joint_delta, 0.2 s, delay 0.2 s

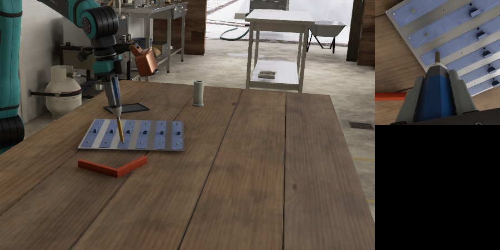R joints 48 9 95 9 70 -36, 558 -502 144, 17 3 -98, 25 97 7, 31. Base. Camera 712 -1942 502, 4 96 -29, 100 -3 3

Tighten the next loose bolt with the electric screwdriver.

R497502498500500503469 B500500500
